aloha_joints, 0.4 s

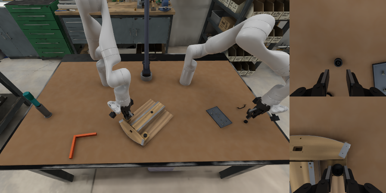R joints 27 34 1 108 -1 38 -71, 441 -136 81, 0 0 -100, -71 -70 0, 21. L joints -10 50 50 94 -44 58 -115, 451 649 75, 0 0 -100, 17 -99 0, 33. Camera 879 -33 772, -65 1 -76, 2 100 0
[-0.176, 0.871, 0.879, 1.632, -0.765, 1.018, -2.010, 0.39, 0.473, 0.585, 0.014, 1.888, -0.020, 0.665, -1.242, 0.24]

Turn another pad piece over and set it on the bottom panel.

[-0.176, 0.871, 0.879, 1.633, -0.765, 1.018, -2.010, 0.39, 0.475, 0.588, 0.015, 1.891, -0.020, 0.658, -1.243, 0.20]
